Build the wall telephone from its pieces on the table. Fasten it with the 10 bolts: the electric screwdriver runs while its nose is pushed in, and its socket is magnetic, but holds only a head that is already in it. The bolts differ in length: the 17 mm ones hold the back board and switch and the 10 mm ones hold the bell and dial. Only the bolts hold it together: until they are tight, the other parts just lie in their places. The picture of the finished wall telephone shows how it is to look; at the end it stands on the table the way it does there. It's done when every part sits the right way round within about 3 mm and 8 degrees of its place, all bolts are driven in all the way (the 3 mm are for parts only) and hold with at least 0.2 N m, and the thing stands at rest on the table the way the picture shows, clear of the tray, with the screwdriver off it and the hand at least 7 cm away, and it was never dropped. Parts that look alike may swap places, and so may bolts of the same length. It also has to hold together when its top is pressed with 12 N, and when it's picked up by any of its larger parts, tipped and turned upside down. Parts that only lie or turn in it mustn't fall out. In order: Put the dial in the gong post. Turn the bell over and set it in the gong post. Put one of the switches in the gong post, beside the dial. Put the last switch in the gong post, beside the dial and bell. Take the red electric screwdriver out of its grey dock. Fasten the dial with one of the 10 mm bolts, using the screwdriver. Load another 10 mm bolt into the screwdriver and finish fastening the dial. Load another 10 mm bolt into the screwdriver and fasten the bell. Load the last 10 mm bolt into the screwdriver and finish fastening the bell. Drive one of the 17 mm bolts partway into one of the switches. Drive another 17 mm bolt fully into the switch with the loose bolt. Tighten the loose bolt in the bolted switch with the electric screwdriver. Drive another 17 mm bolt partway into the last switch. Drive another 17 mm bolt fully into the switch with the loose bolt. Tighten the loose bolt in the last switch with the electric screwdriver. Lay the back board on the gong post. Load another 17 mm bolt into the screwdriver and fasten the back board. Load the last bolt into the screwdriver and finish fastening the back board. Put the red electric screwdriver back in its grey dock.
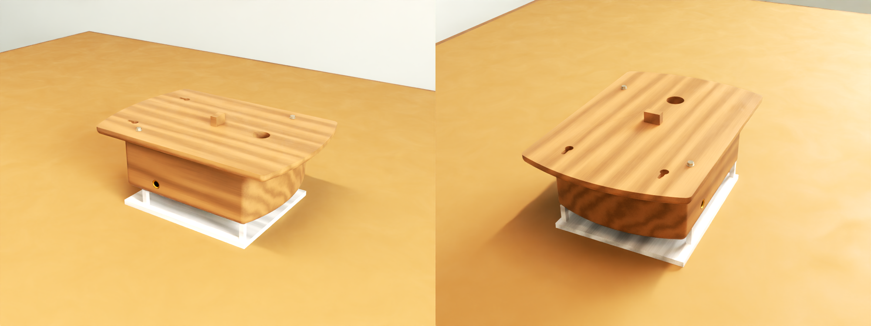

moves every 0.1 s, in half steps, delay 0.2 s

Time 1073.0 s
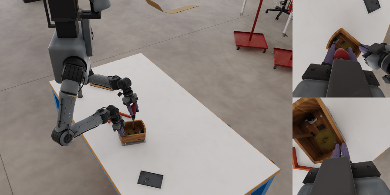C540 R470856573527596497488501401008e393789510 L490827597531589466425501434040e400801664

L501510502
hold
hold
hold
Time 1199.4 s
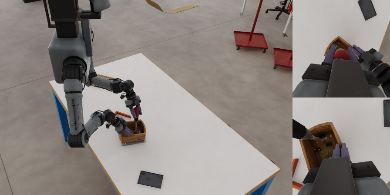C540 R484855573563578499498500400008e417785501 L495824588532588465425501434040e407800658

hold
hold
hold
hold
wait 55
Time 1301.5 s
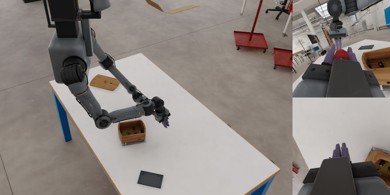C540 R545841582534594500422528443008e442795549 L514832617540472413430552451040e431792702

R491476501 L487494514
R498490501
hold
R502498499
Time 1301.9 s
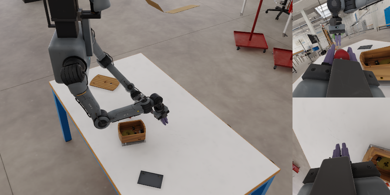C540 R543836583534594500423528443008e441796550 L511832621540472413430552451040e428792705

hold
hold
hold
hold
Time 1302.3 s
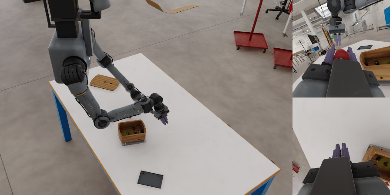C540 R543836582534594500422528444008e441796550 L511832621540472413430552451040e428792705

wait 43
R500500500
R490502499499494498500 L500494496502498503500
R477504497496488498500 L498486489505494509500
R459510493495480499500 L494476482507490517500
R444512491492470498500 L491466473510484526500
R430514487489462497500 L488454468513480534500
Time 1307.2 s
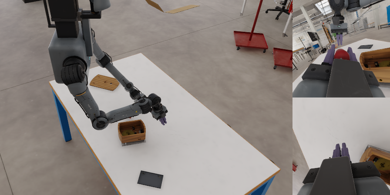C540 R538837582535594501428528436008e435798548 L511829619546479414428549450040e423792708

R419516484487456498500 L485446462515476538500
R412518484487452498500 L484440461516476539500
R409518486487452498500 L486438460515476542500e472504500
R410518485487454498500 L486440460517474541500
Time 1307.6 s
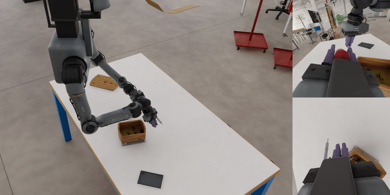C540 R520840579537593504454522414008e418801542 L508818611563506422426534442040e409792712

R414518483489452497500e424492456 L485440458516474539500
R410520480486452496500 L482444460516476539500
R409520483486452496500 L482448460517476541500
R409520486487452498500 L483454462517474541500
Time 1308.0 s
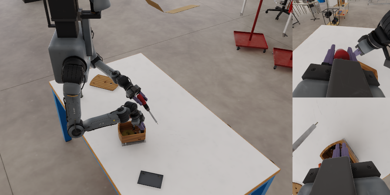C540 R500844575537593508489513401008e402799530 L504805602570537439430518431040e409796705

R411522486487454498500 L483462459517476541500e567512408
R423526487490460499500 L479482455517476541500
R440528488493468500500 L477504456517476541500
R459530496495478499500 L476526463517478538500
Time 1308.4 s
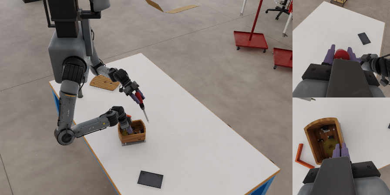C540 R480849572535593512524503403008e394788508 L499797593562566459440506420040e423798687

R472530500497486499500 L478544466515480535500
R487524501 L485556474513484527500
R496518500 L490558483508490518500
R498512501 L496554493503494510500
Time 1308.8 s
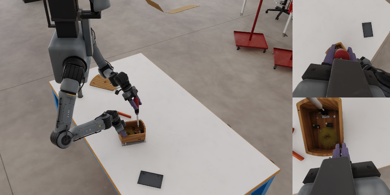C540 R474855572534593513535501406008e395783500 L495806586547585476452502412040e434795674

R500508500 L497548499
L499534503
L498522501
R501510502 L500510500
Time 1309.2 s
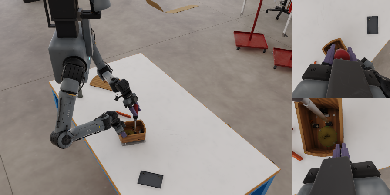C540 R474856572534593514535501406007e396783499 L494817585544587478455501411040e431797673

L500502500501500502500
hold
hold
hold
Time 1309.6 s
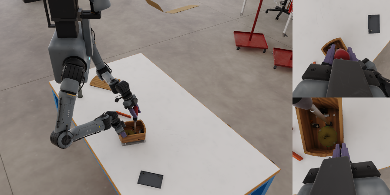C540 R474856572534593514535501406007e396783500 L494819585543588479454501411040e430797672

hold
hold
hold
hold
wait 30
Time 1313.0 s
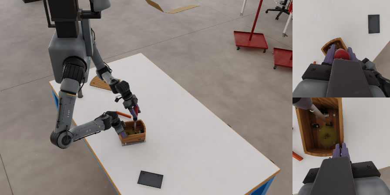C540 R474856572534593514535501406007e396783500 L494819585543588479454501411040e430797672

hold
hold
hold
hold
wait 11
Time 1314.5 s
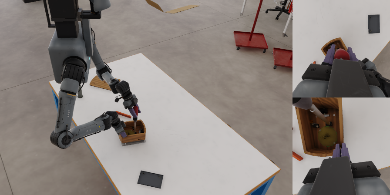C540 R474856572534593514535501406007e396783500 L494819585543588479454501411040e430797672

hold
hold
hold
hold
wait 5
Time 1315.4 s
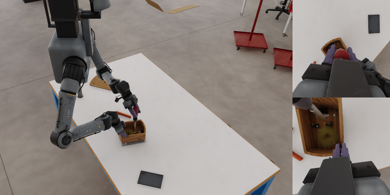C540 R474856572534593514535501406007e396783500 L494819585543588479454501411040e430797672

hold
hold
hold
hold
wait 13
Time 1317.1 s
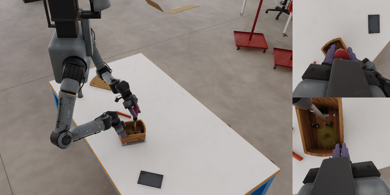C540 R474856572534593514535501406007e396783500 L494819585543588479454501411040e430797672

hold
hold
hold
hold
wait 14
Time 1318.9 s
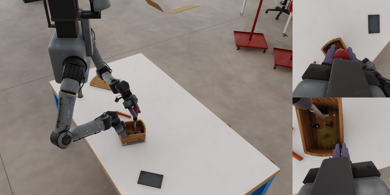C540 R474856572534593514535501406007e396783500 L494819585543588479454501411040e430797672

hold
hold
hold
hold
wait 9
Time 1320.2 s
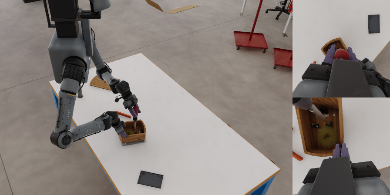C540 R474856572534593514535501406007e396783500 L494819585543588479454501411040e430797672

hold
hold
hold
hold
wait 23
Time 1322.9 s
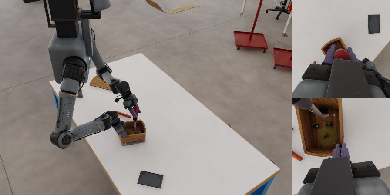C540 R474856572534593514535501406007e396783500 L494819585543588479454501411040e430797672

hold
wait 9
L501502502
L503506501
L503508501
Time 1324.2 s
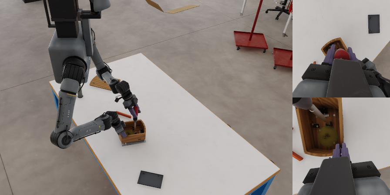C540 R474856572534593514535501406007e396783500 L494819585543588479454501411040e430797672

L503508501
L503506501
L501506502
hold
